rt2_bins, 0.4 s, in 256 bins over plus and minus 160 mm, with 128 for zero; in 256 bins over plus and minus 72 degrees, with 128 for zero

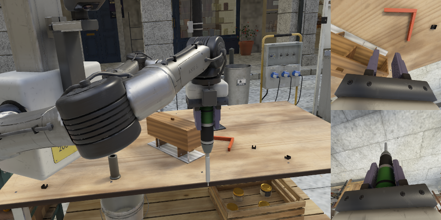R 468 53 383, 0 -1 -100, 88 47 0, 33. L 261 675 210, 2 15 -99, 99 -10 0, 32. Base. Camera 664 -569 629, -42 85 -30, 90 43 -6

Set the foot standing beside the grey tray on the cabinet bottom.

0 128 128 128 128 128 128 254 92 186 93 133 128 124 167 128 128 128
